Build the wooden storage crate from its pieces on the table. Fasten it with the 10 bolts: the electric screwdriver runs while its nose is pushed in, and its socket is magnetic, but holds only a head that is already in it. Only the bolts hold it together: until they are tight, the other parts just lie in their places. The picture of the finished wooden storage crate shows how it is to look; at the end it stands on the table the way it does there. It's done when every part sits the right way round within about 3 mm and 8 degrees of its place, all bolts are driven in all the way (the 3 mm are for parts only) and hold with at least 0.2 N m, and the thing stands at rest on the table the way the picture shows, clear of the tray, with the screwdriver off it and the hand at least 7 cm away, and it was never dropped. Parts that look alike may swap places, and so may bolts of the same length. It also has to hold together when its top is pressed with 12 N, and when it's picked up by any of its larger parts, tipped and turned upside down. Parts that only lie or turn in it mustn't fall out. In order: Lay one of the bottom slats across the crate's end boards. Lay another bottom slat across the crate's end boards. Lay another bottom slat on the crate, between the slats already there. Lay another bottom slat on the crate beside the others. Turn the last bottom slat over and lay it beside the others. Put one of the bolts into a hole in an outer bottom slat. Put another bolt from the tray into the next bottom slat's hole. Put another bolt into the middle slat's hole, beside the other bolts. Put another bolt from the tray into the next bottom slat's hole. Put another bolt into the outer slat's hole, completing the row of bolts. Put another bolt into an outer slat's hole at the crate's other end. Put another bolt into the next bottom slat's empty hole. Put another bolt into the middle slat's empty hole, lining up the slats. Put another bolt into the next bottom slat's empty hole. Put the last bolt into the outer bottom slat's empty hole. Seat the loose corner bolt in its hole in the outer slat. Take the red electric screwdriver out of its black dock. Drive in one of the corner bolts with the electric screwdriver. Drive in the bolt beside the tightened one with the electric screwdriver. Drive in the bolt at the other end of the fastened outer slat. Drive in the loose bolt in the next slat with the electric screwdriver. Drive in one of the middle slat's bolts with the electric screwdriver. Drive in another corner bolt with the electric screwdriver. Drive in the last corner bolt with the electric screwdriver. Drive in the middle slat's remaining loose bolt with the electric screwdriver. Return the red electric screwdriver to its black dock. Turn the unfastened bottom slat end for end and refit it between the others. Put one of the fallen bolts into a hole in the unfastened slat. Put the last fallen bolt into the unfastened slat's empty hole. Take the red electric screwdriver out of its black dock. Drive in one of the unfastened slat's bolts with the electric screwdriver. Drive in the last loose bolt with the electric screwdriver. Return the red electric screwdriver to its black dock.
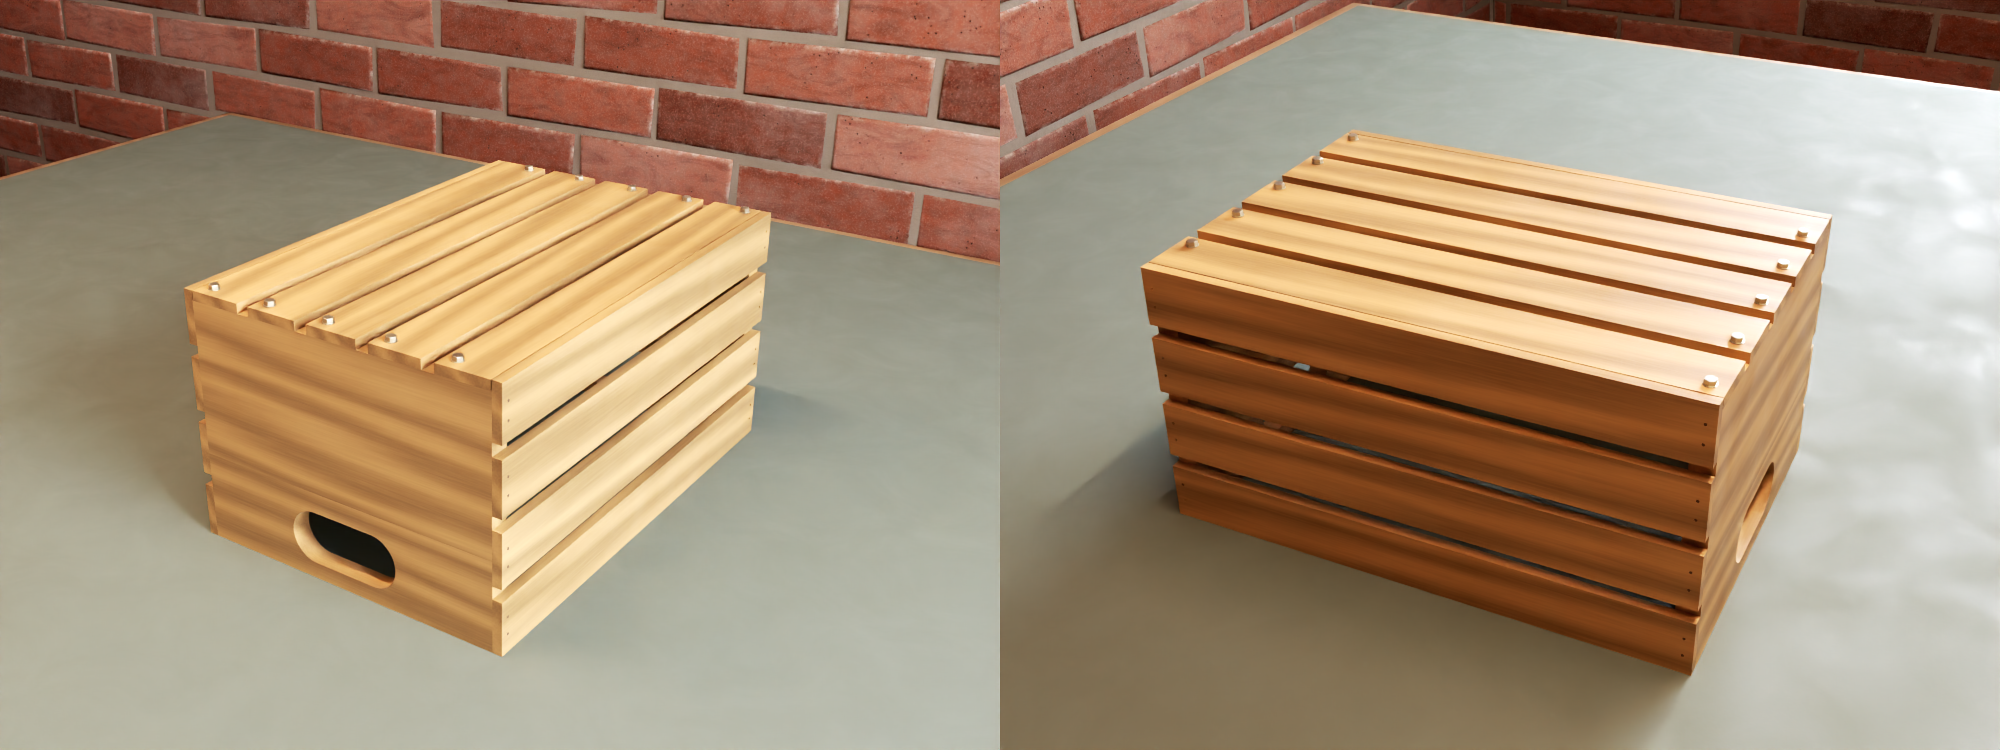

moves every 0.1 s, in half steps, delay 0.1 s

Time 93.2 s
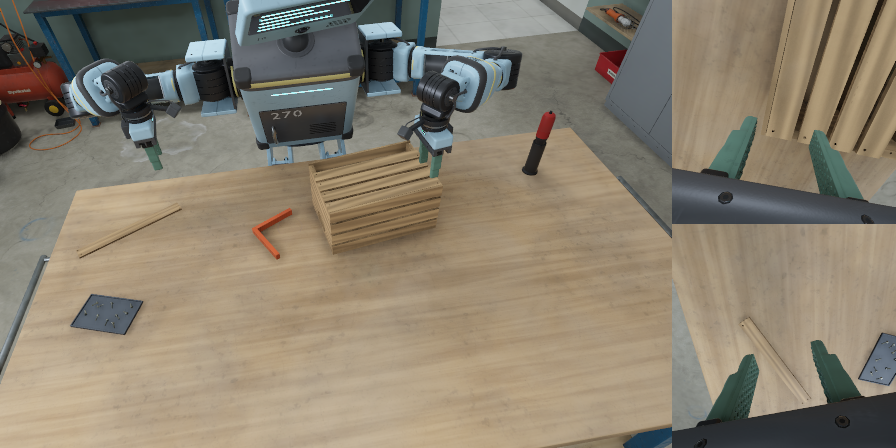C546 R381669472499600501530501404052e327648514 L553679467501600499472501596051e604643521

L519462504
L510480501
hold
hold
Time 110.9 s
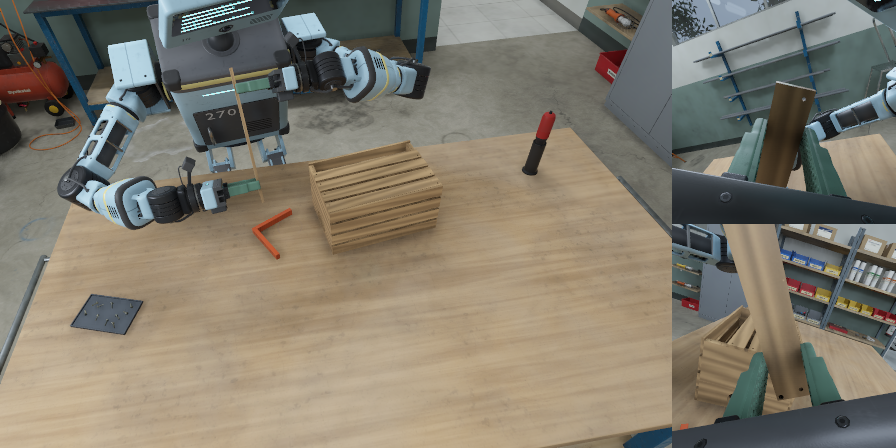C546 R447671450595501530526450418033e327686467 L439624475405499470473550582033e548656535

hold
hold
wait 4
R500500500500500500521
hold
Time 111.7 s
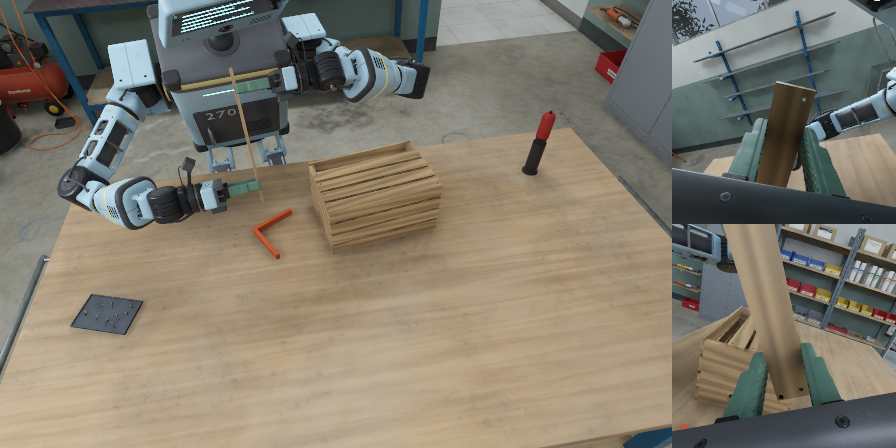C546 R447671450595501530526450418033e327686467 L439624475405499470473550582032e548655535

hold
hold
R498500500 L504500502
R481500494 L521500506
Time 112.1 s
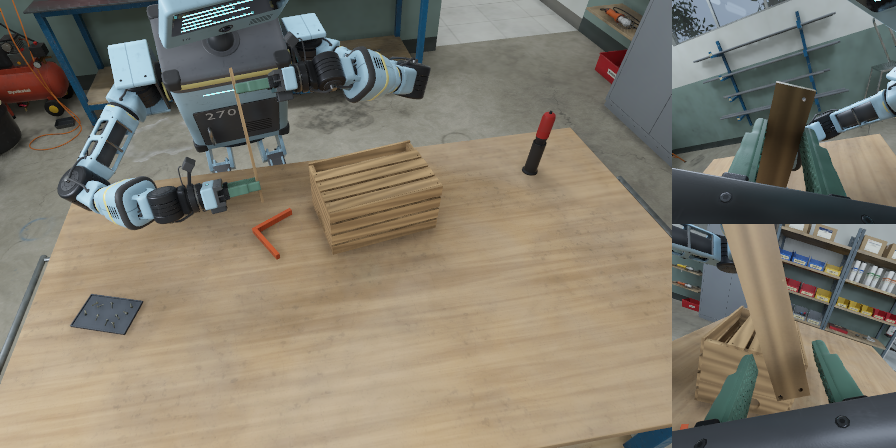C546 R447671450595501530526450418054e327686467 L439624475405499470473550582032e548655535

R458500487498500504500 L540500511504500496500
R431502480496500515500e449466508 L552504516510496483500
R410502474491500527500 L556508518519492470500
R398500472488500538500 L550510516524490461500
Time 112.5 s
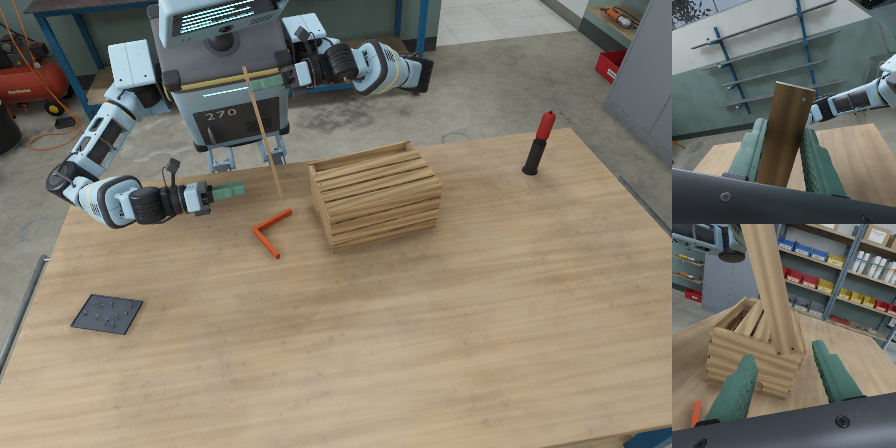C546 R438671448595506530529450418054e320683469 L447624477405505469475548584032e551655541

R396500470487498546500e443420511 L542514513525488457500e505430528
R394502468486498550500 L539520509525488457500
R390500469484500550500 L541528509525486457500
R390502469486500550500 L542544511525486457500
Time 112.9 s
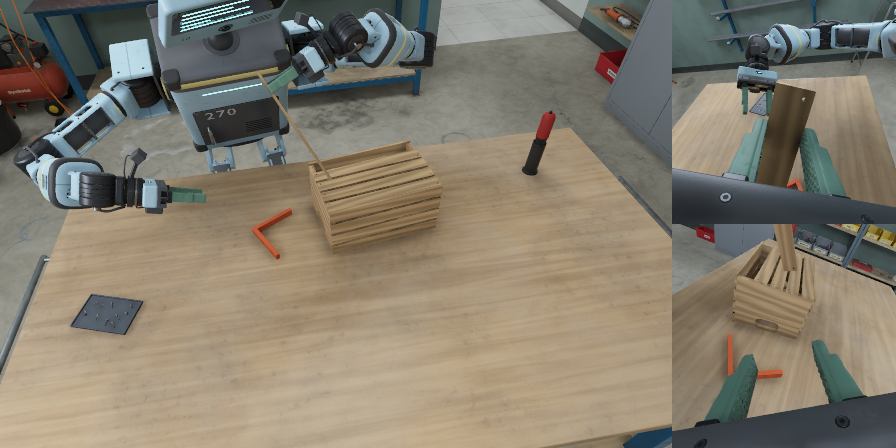C546 R412672440586543527547455424054e307667471 L458628481417544465481537591032e553641548

R390500469486500550500e479446509 L542556513525488457500e493464505
R390500469486500552500 L542576513527488457500
R388498469484498552500 L542590515527488455500
R387498467484498550500e495462505 L542598515527488455500
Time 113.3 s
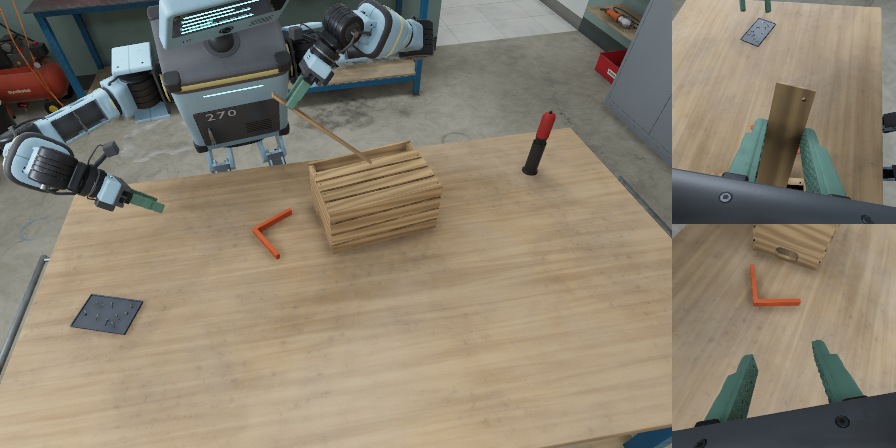C546 R387671433563575520561467428054e301656474 L467643484440574470482524595032e551634549

R387498465486500550500 L544600515525488457500
R387496465486500552500 L544600517525488457500
R389494465486498552500 L545600519527488457500e489494477
R393492466485498548500 L545596519527488457500
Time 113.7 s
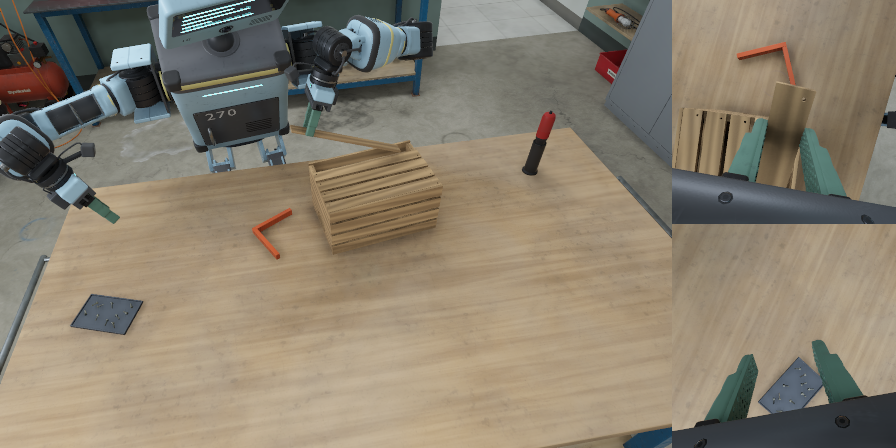C546 R362670426531595511571485431054e300649475 L477665487471594483479511597032e550633546

R400492469485500544500e496476504 L542592517523488459500
R423496477490500535500 L532582514519490470500
R450496486493498523500 L519566508512494480500
R477500493495498513500e498490502 L508550503505498489500
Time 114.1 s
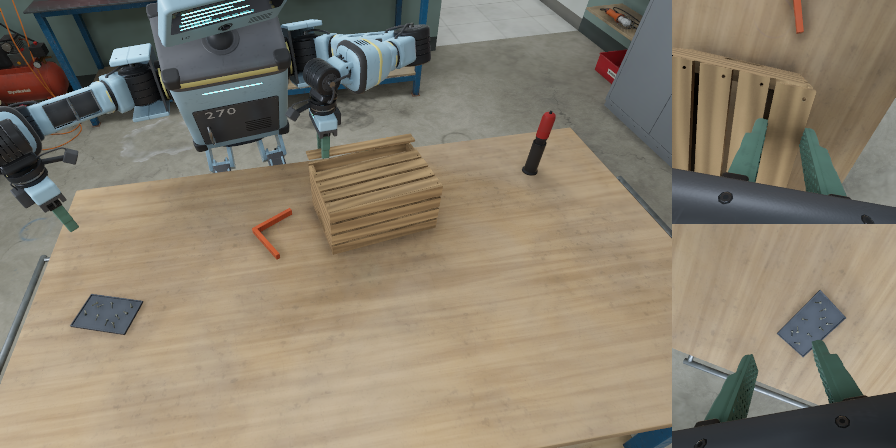C546 R343669420503600502573499432054e300644476 L485685491497600498472501596032e548633540

R494500497 L502532502
R500500498500500502500 L500516500
hold
L500500500
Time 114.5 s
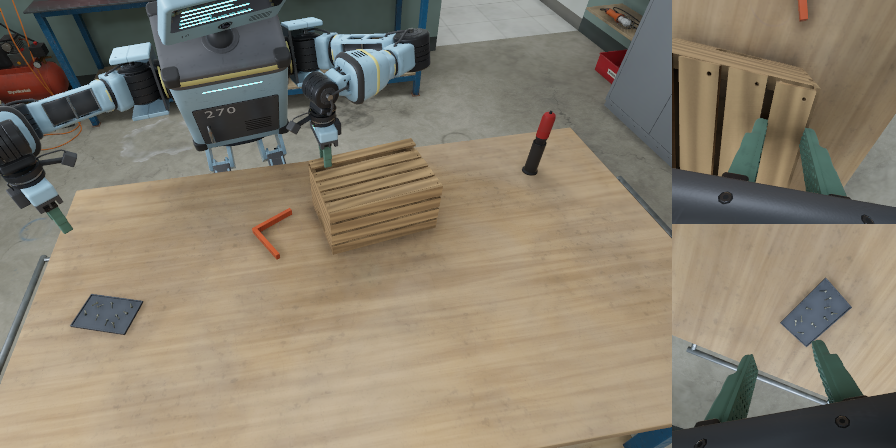C546 R341669420499600501574501432054e299643477 L486691491500600499472501596032e548636538

hold
hold
hold
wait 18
L500498498498500502500
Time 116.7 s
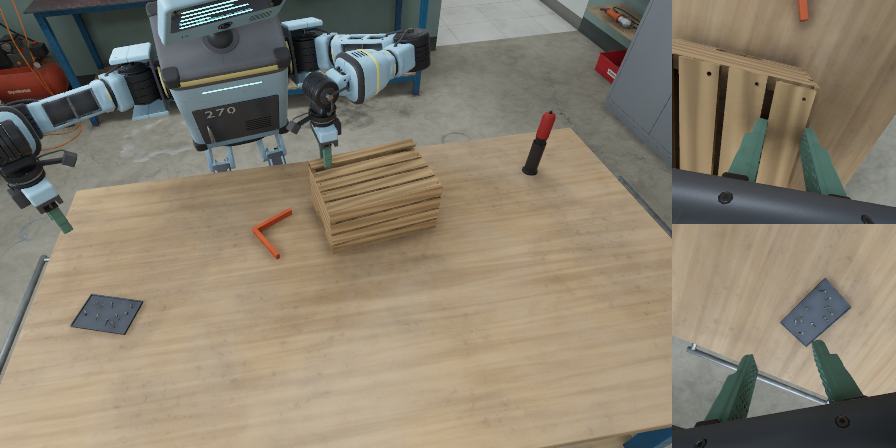C546 R341669419499600501574501432054e300643476 L486691491500600499472501596032e548636538

L500500498
L500506500
L500508500
L500506502
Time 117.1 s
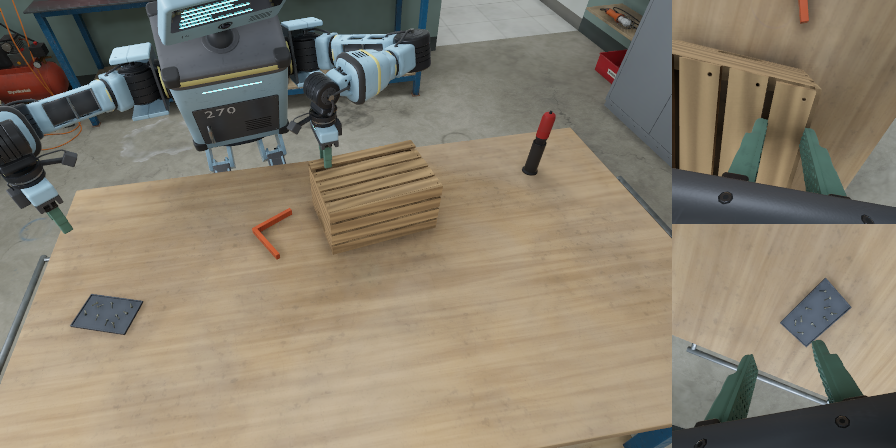C546 R341669419499600501574501432054e300643476 L486691491499600498472502596032e548637539

L498504502
L498506502
L500506500
L500504498
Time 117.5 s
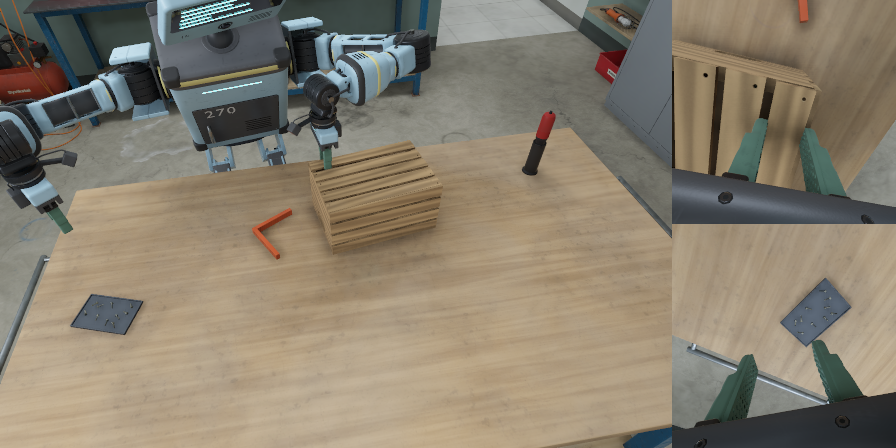C546 R341669419499600501574501432054e300643476 L486693491499600498472502596032e548637539

L500502498
hold
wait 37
L500500500500500500514
L500500500500500500509
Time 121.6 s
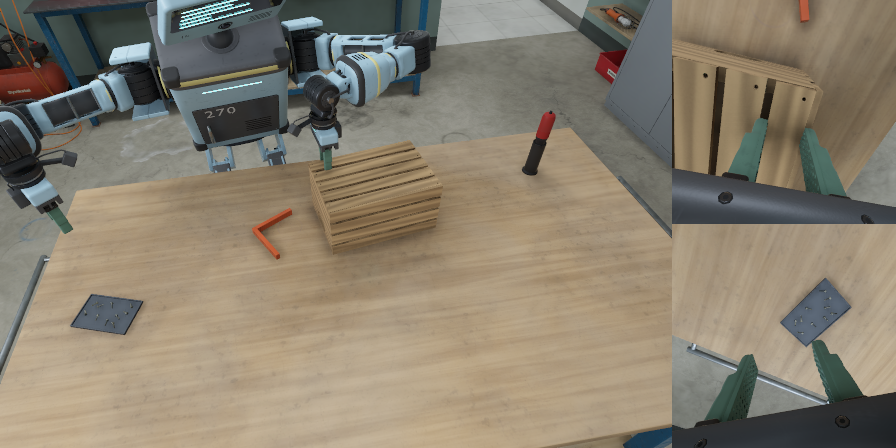C546 R341669419499600501574501432054e300643476 L486693491499600498472501596032e548637538

hold
hold
L500498500
L502484500
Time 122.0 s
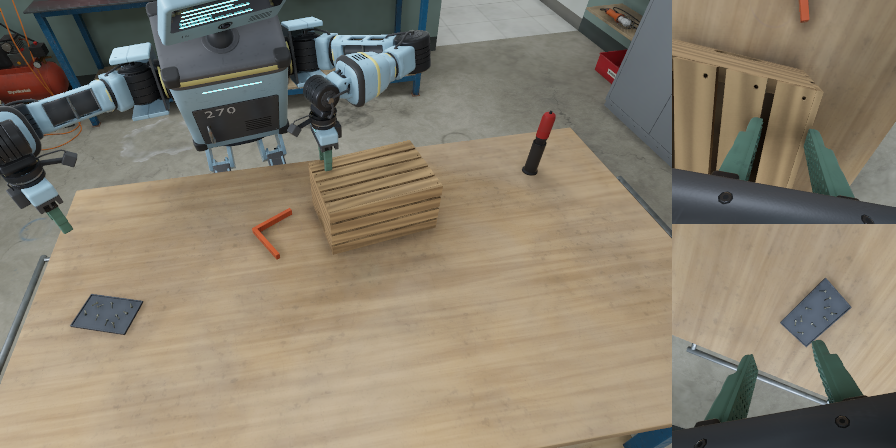C546 R341669419499600501574501432054e300643476 L486693491499600498472501596041e548637538

L504464500500498500500
L512450503500484500500
L525444503500470500500
L533452504500460500500
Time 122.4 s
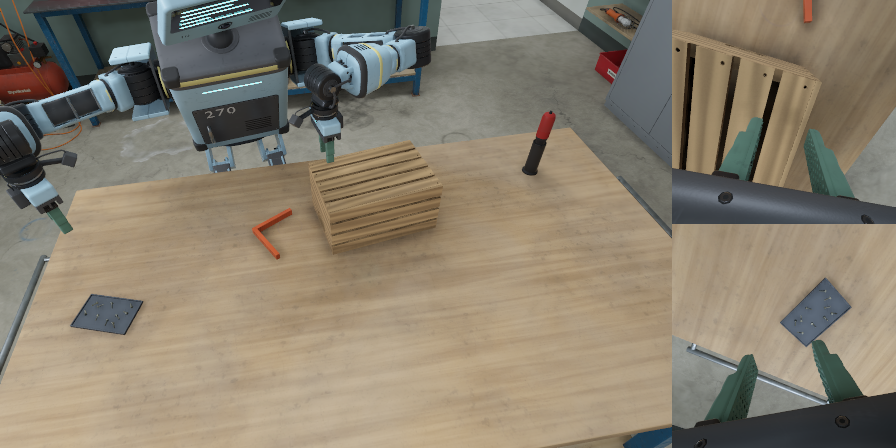C546 R341669419499600501574501432054e300643476 L487686491499600498467501594041e548635540

L537464506500454500500e510484533
L539470506502454500500
L541470503502454500500
L541468503500452500500
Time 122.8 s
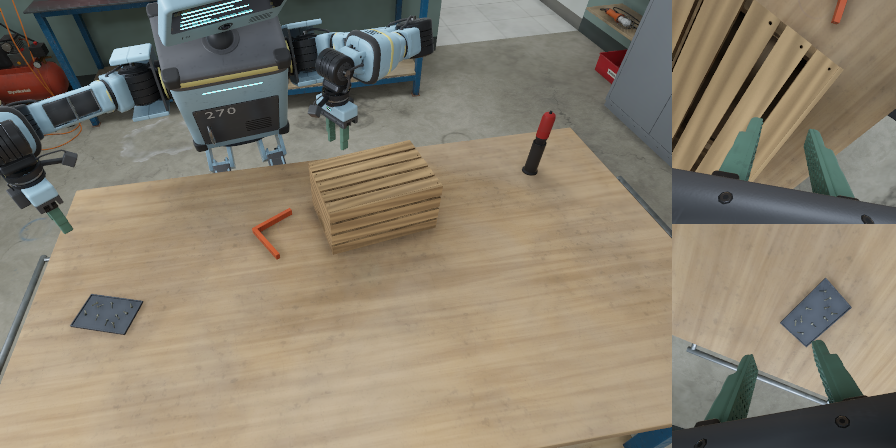C546 R341669419499600501574501432054e300643476 L495677492500600498438501578041e550632547

L541468503500452500500
L541470505500454500500
L541470505502454500500e505488526
L541468505502454500500
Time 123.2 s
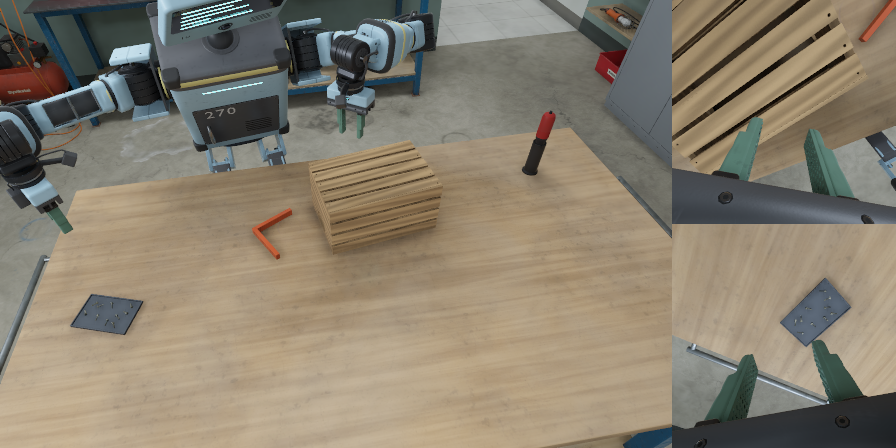C546 R341669419499600501574501432054e300643476 L505669493500600499412501547041e552631553

L539468504500454498500
L537470504500454498500
L537470504500456500500
L531476504500466500500
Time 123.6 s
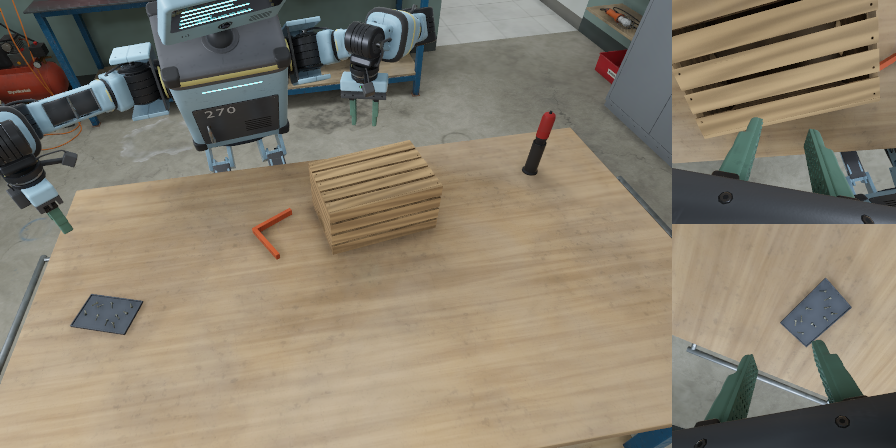C546 R341669419499600501574502432054e300643476 L513663494501600499402501518041e553629557

L521484504500476500500
L510492503502488500500
L504498500502496500500
hold
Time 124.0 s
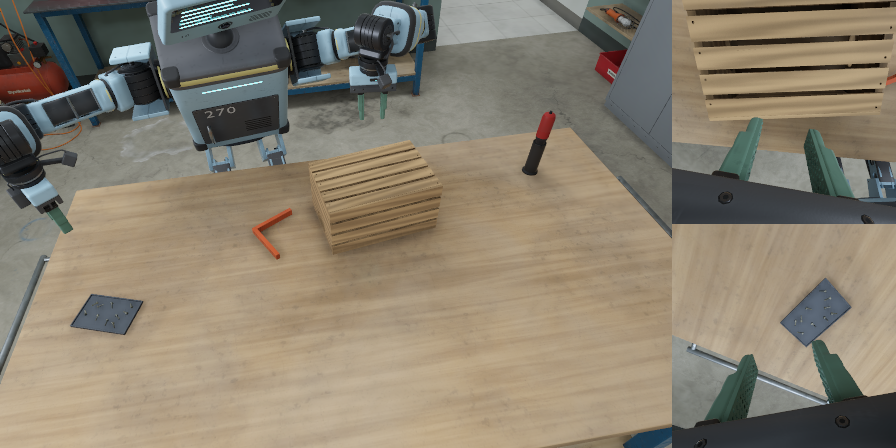C546 R341669419499600501574501432054e300643476 L518659495500600500400500498041e553629559

hold
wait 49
R500500500500500500460
R502512496500494500460
R503526492500486500464
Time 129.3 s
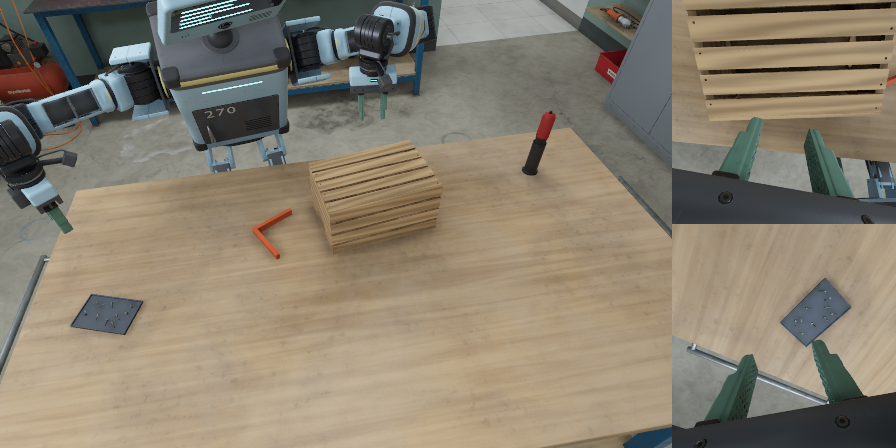C546 R341669419499600501574501432048e300643476 L518659495501600500400501498041e553629559

R504544483500476500500
R507562477500466500500
R509576473500460500500
R509582471500456500500
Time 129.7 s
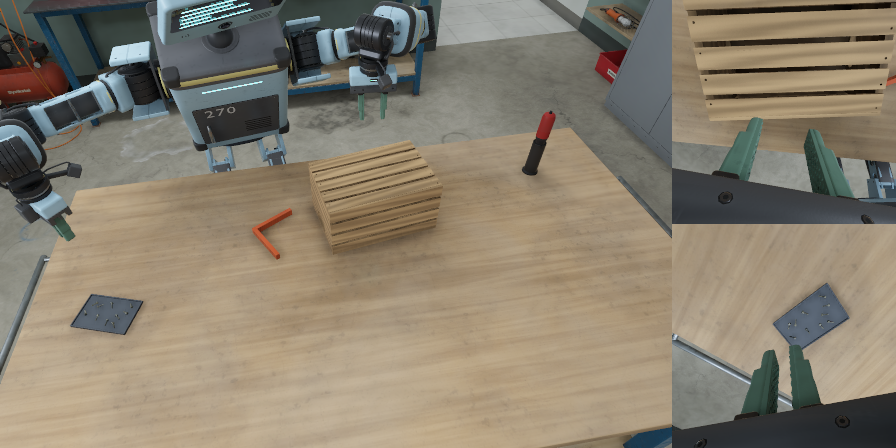C546 R342678416499600501584501446012e300646475 L518659495501600500400501498041e553629559

R508586469500454500500
R508586469498454498500
R507580471498456498500e515520488
R507572473500460500500
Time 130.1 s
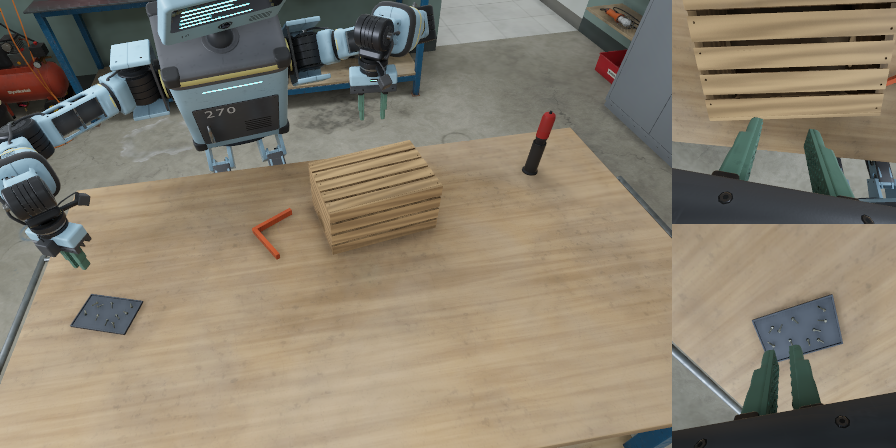C546 R344697409499600501598501478012e303653473 L518659495501600500400501498041e553629559

R508556479500470500500
R507540487498480500500
R501518494498488500500
R500506498
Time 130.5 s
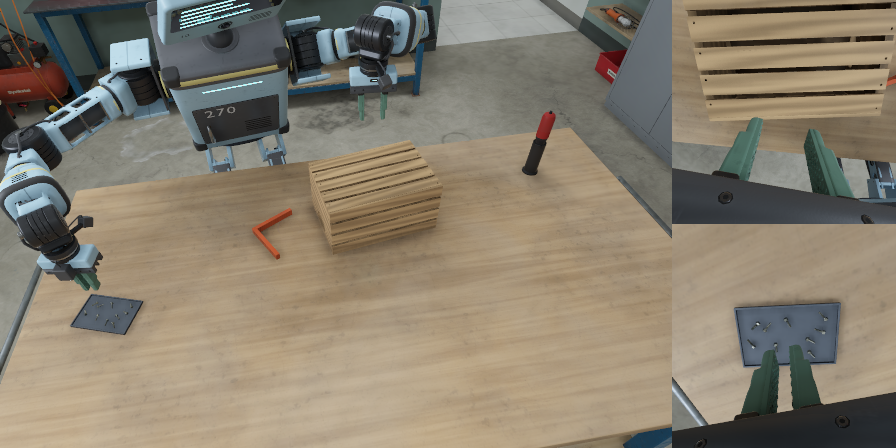C546 R345710404499600501600501502012e307657470 L518660495501600500400501498041e553628559

hold
hold
hold
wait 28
R500500500500500500497
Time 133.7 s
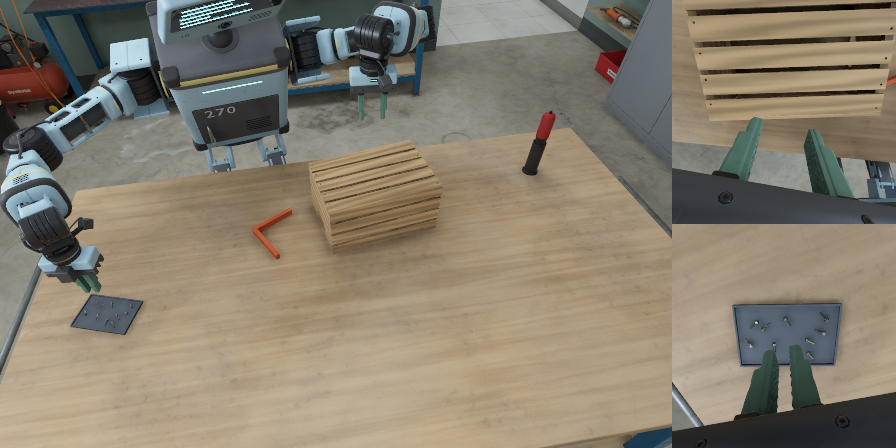C546 R345710404499600500600501504012e307657470 L518659495501600500400501498041e553628559

R498504502500512500500
R496508502500528500500
R494514503500540500500
R494516503500548500500
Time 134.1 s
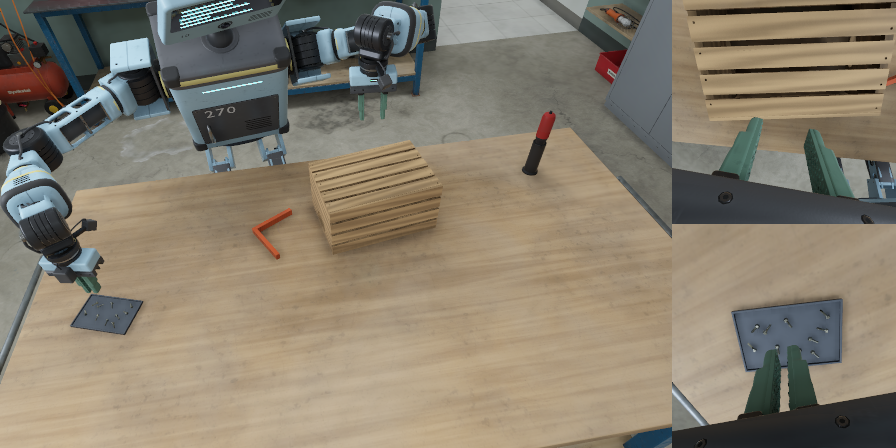C546 R345712405499600500599501490009e307657471 L518659495501600500400501498041e553628559

R495516505500550500500
R495516505500552500500
R495516505500552500500e493500505
R495518507500552500500 Le498496504
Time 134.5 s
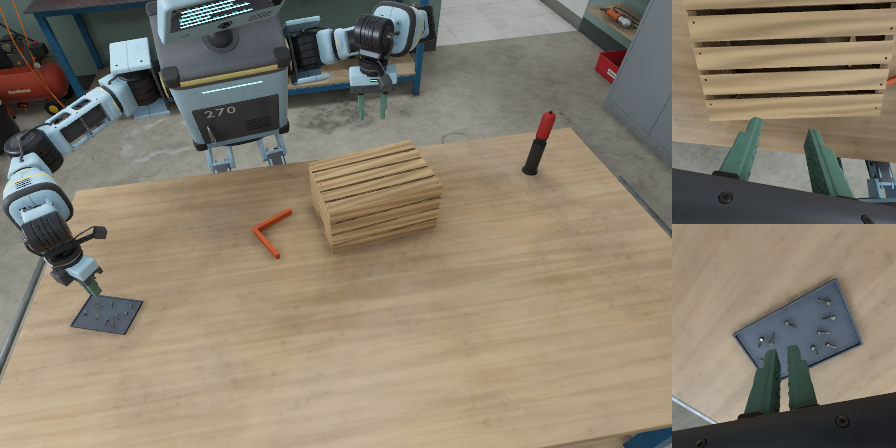C546 R344715406499600501588501453009e306659471 L518659495501600500400501498041e553628559

R495516507500552500500
R495516505500552500500
R495522505500550500500
R495528505500548500500
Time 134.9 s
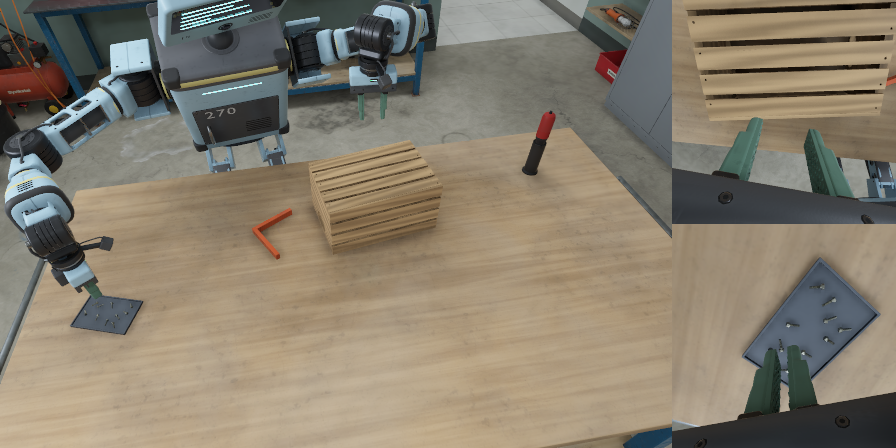C546 R343719407499600501563501422009e304660472 L518659495501600500400501498041e553628560

R496534502500534500500
R498536500500514500500
R498526500500504500500
hold
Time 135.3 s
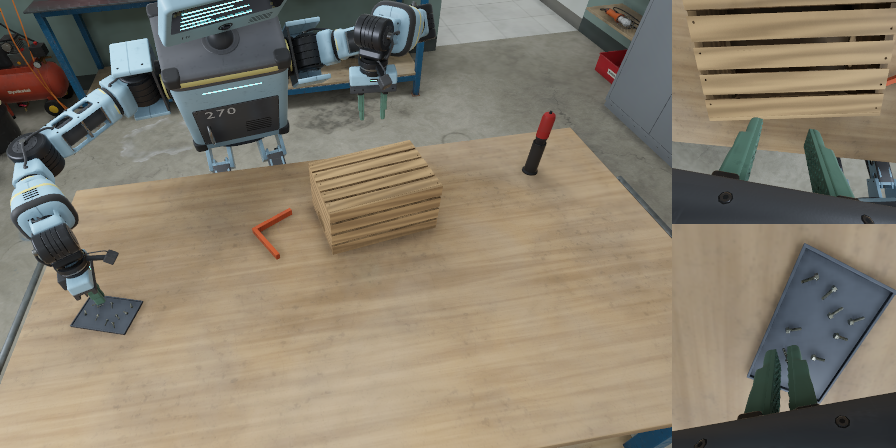C546 R342727407499600501545502411009e304663473 L518659495501600500400501498041e553628560

hold
hold
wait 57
R500502500500502500503
R502510500500510500500
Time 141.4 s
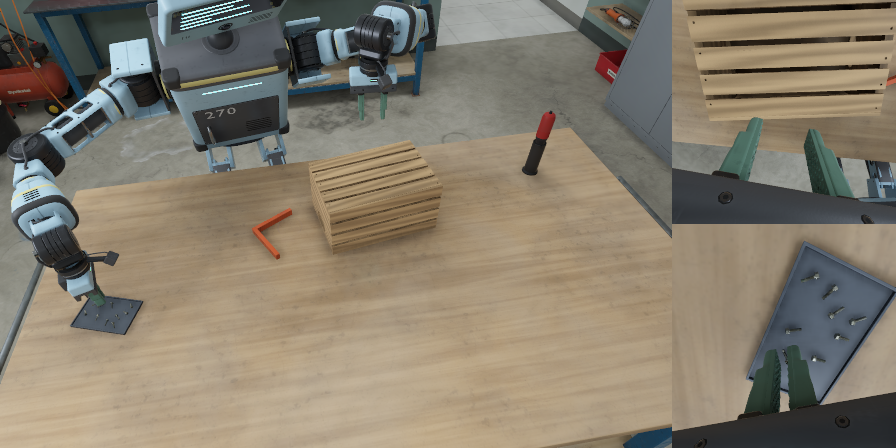C546 R342727407499600501545501411009e304664473 L518659495501600500400501498041e553628560

R502516500500520500500
R500516500500522500500
R502514500500518500500
R502512500500512500500
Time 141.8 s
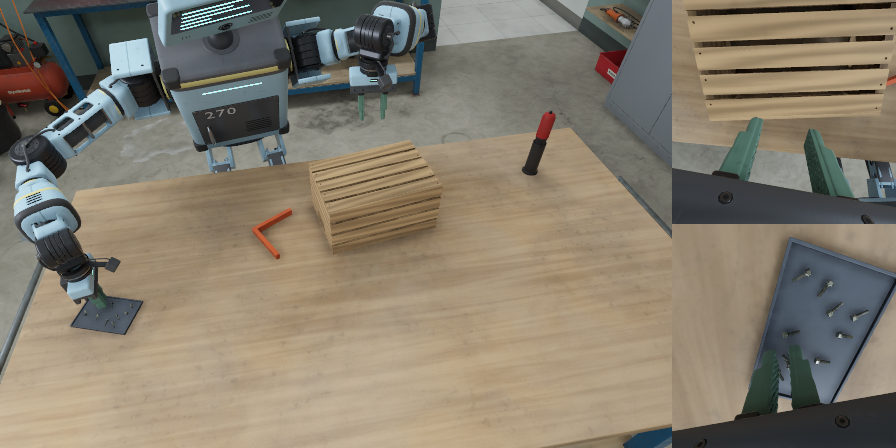C546 R343730407499600501532501405012e305665473 L518659495501600500400501498041e553628560

R500510500e502496500
R500506500
R500504500
hold
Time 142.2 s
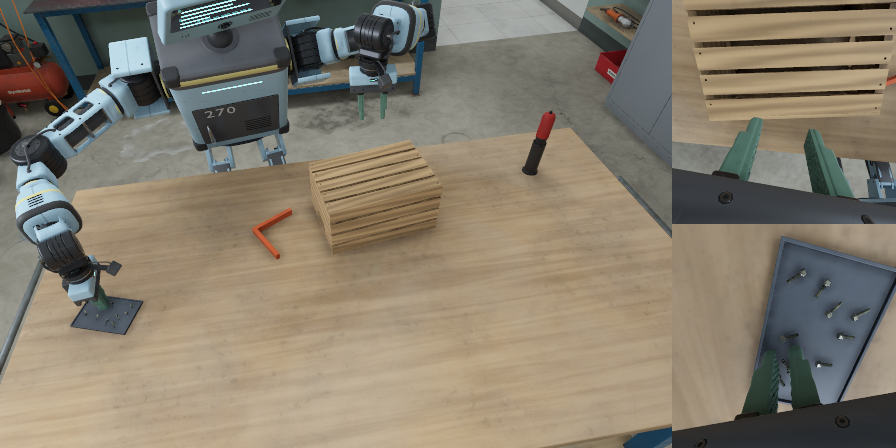C546 R343732407500600501529501404012e305665473 L518659495501600500400501498041e553627560

R500502500500500500488
hold
hold
hold
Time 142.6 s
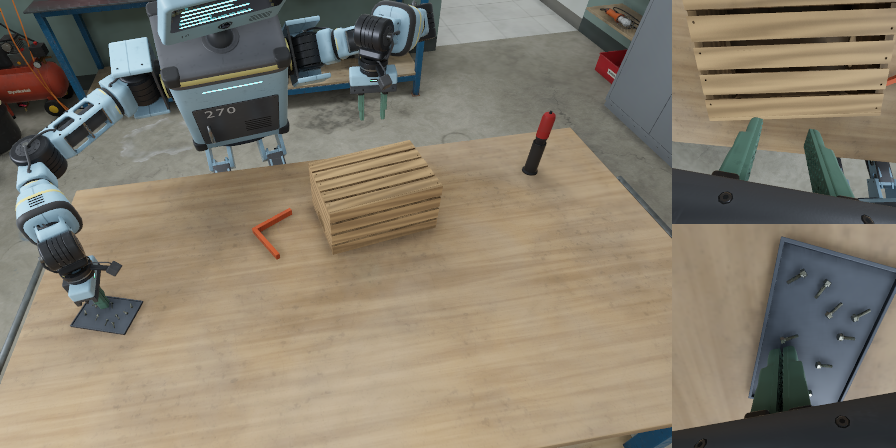C546 R343732407500600501529501404002e305665473 L518659495501600500400501498041e553627560

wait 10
R500498500 L498500500500502500474
R502480502500498500500 L493502493498506500500
R510458503496494500500 L486504486496512502500
R533452508488480501500 L479506476497522506500
R560456513480468502500 L472506469497530508500
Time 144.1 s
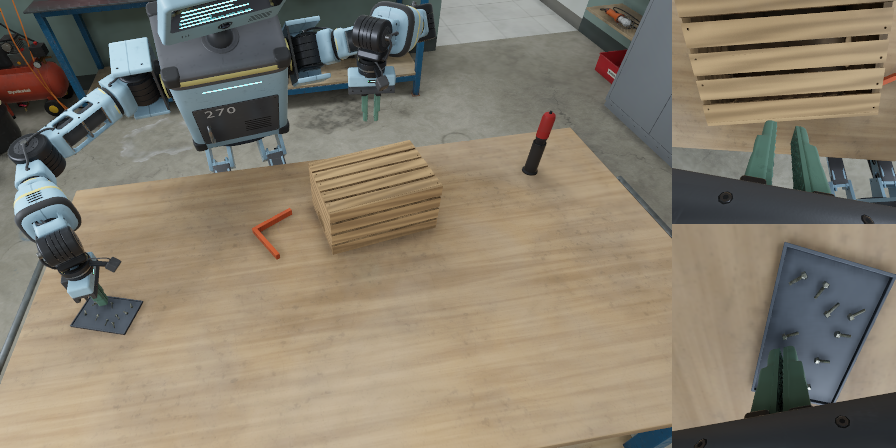C546 R344727408499600500531500405002e304663473 L516660493500600499400500503015e553627559

R572464516474460503500 L466508466495534509500
R579470517472456503500 L464508464493534509500
R581472519472456501500 L464508464493534509500
R581472521472456501500e502492498 L464508464495536509500
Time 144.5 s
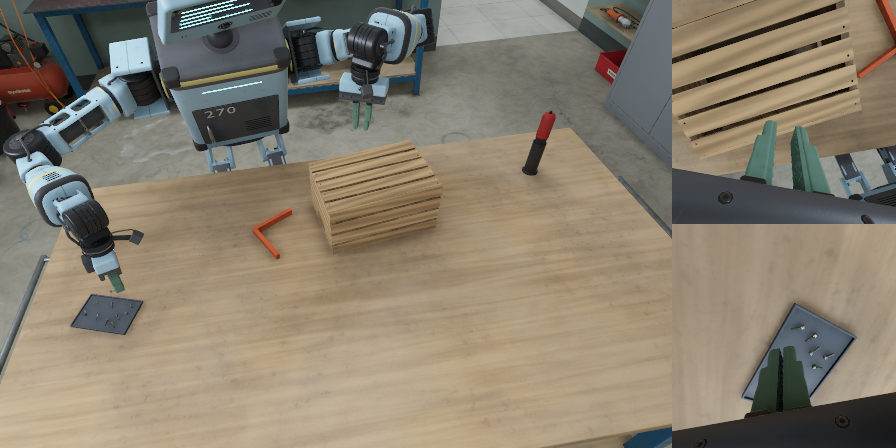C546 R358719411500598481557485419002e303661474 L509661486493600496404494527015e551628552

R583472521472456501500 L463508462495536509500
R583472521472456501500 L463508462493536509500
R583472521472456503500 L463510462493536509500
R585472520472456503500 L464508464495536509500
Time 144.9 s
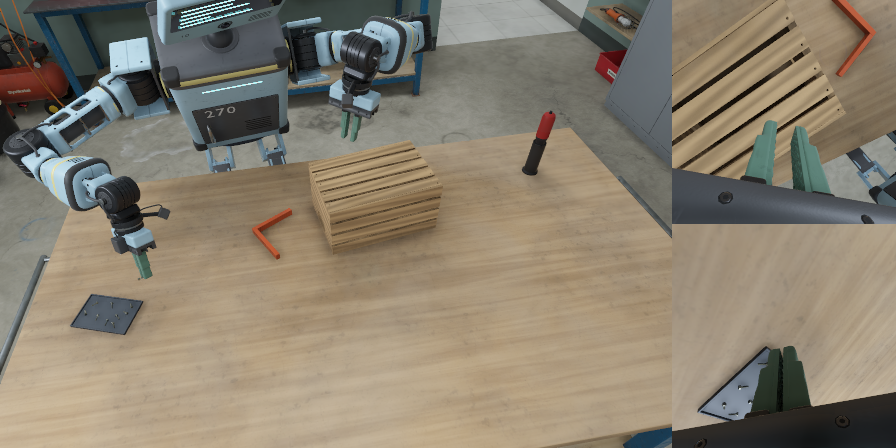C546 R376713416508592462580471448002e304661473 L501663478485599495416490553015e549629544

R585472522472456503500e520496484 L464508464495534509500
R585472522472456501500 L464508464495534509500e482504466
R585470522472456501500 L464508466493536509500
R583468522472458501500 L464506464493536509500
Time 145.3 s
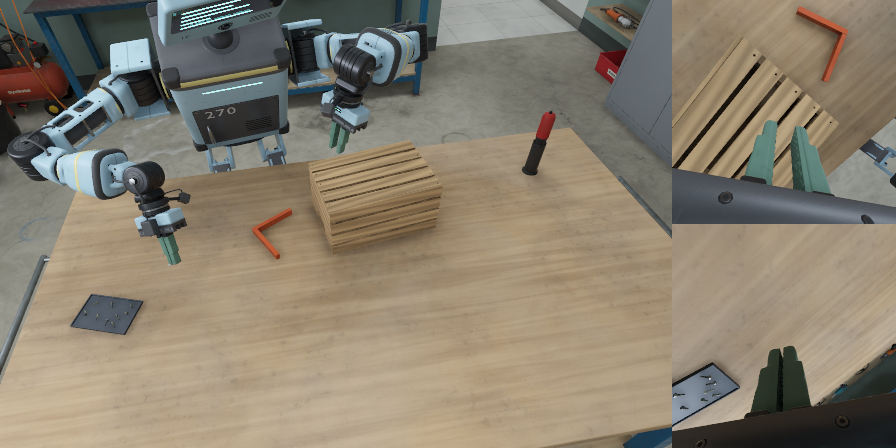C546 R395707420522582448593466485002e309660470 L493665470477597497434487574015e545630535

R583470524472458501500 L466508464495536509500
R585470524472456503500 L466508464495536509500
R586470526472456503500 L466508464493534509500
R584470526472456501500 L464508466493534511500e472508463
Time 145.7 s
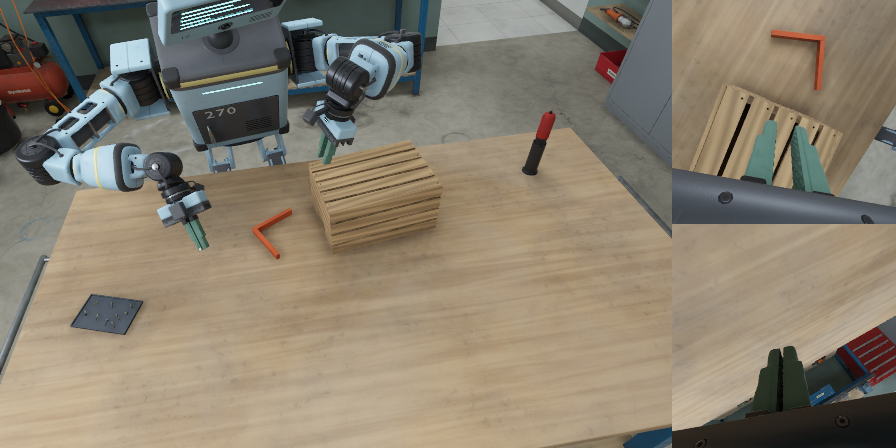C546 R413701425539571441592469523002e315661466 L485667462470596500458487590015e539633526

R584472526472456501500e534492484 L464510466495536509500
R584472528472456501500 L464508466495536509500
R584468528470456501500 L464508466493536509500
R584474528472456503500 L466512466495534509500
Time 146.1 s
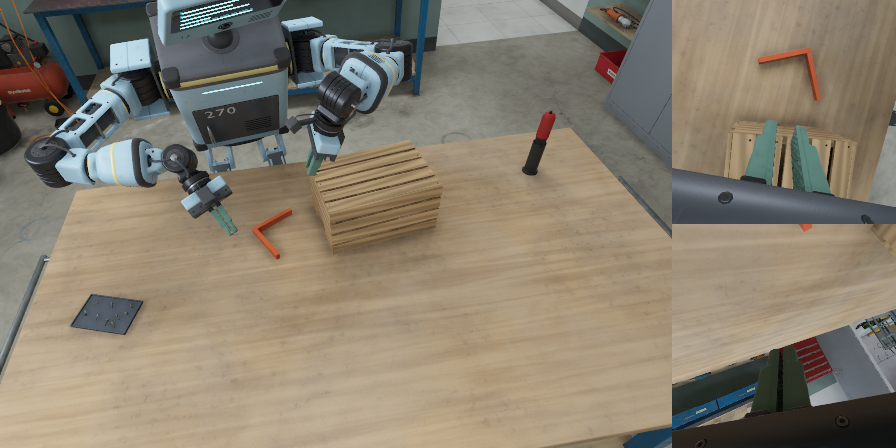C546 R432694431558559443579479558002e324659462 L477668454464593505485489598015e532634517

R582470527472458503500 L466506464495534509500
R573472526474460501500 L466506466493536509500
R557480522482470500500 L464508466493536509500
R538486514488480501500 L464508468493534509500
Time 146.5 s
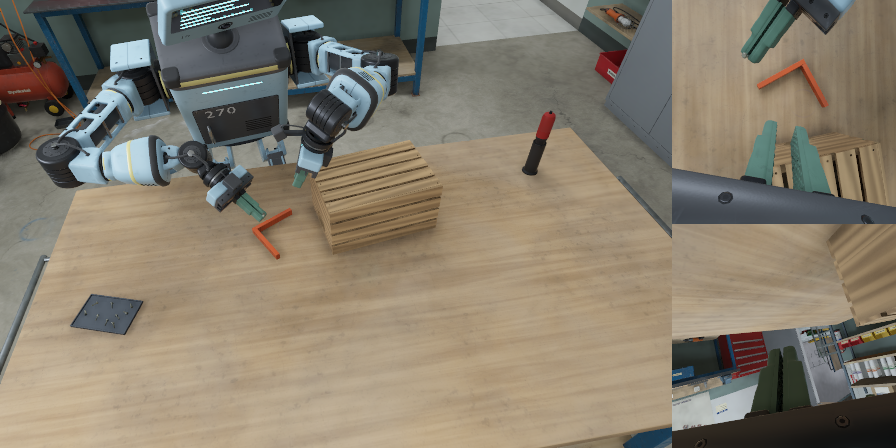C546 R450688437573549453556496583002e333657459 L470670446460591512513493599015e522637508

R519492508494490501500 L466510466495534509500
R504498502 L468512467495534509500
L467522478495528507500
R498500500500500500500 L471530489496518502500
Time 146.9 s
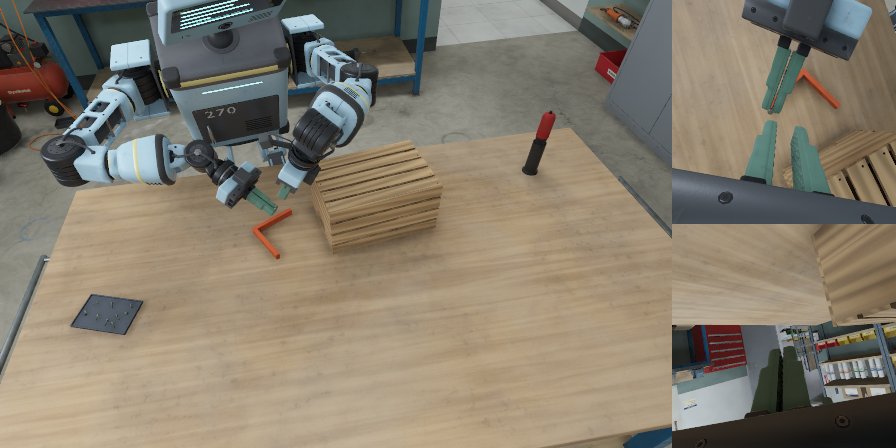C546 R455686438577547457548501588002e336655458 L463672440458589518536498593015e508640500

L480528498498508500500
L486522504
L494512503
hold
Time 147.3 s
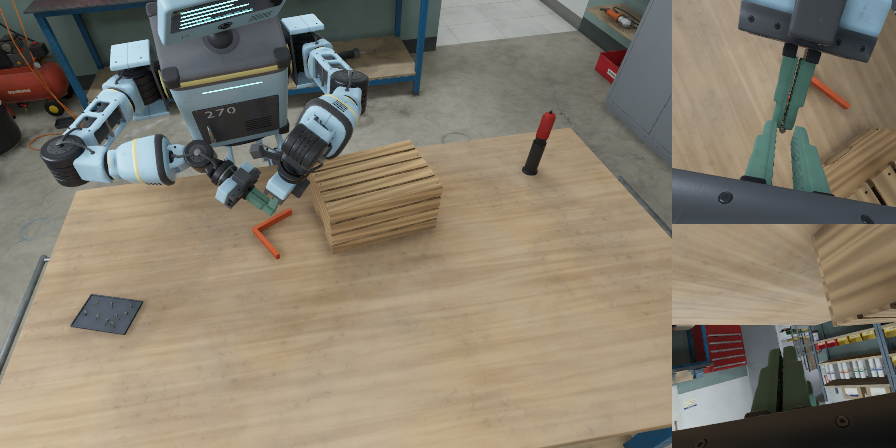C546 R455686438577547458548501588002e336655458 L457678438459588521547501588015e504643498

R500500500 L500500500
hold
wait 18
L498504502
L492514503e504500502
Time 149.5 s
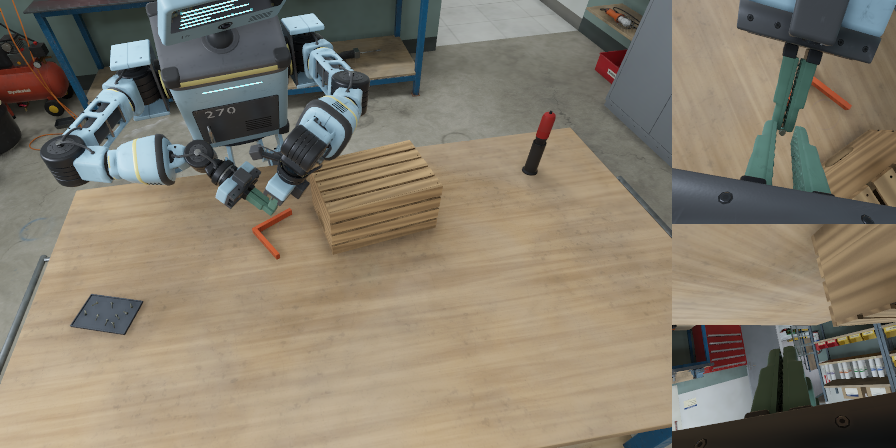C546 R455686438577547457548501588002e336656458 L457679438459589521547501588015e504643498

L492516503
L494510503
hold
L498504500
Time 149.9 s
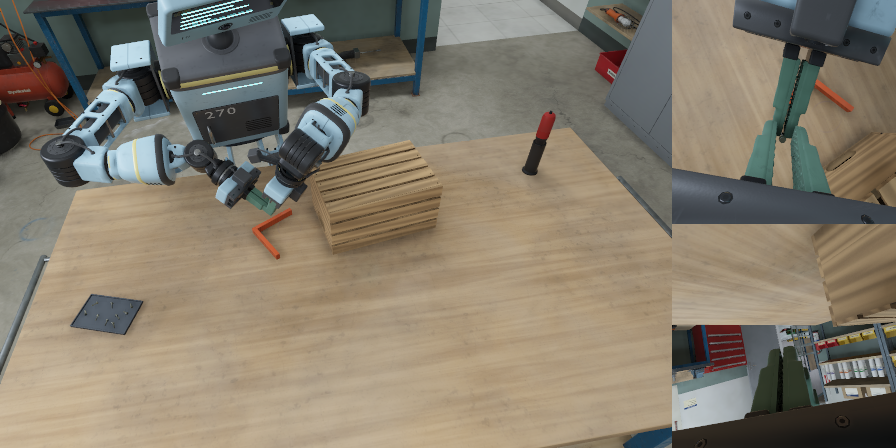C546 R455686438577547457548501588002e336656458 L455681439459589521547501588015e505644498

hold
L500502500
L500502500500502500484
hold
